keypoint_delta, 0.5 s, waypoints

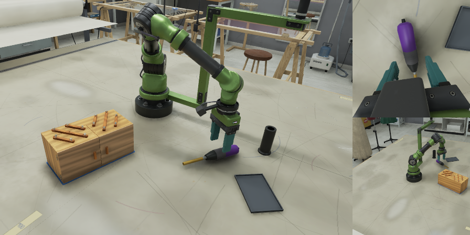R 183 518 733, 0 100 0, 44 0 -90, 62. Camera 1348, 3 51 86, 100 -6 0

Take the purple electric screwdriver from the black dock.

R500503500
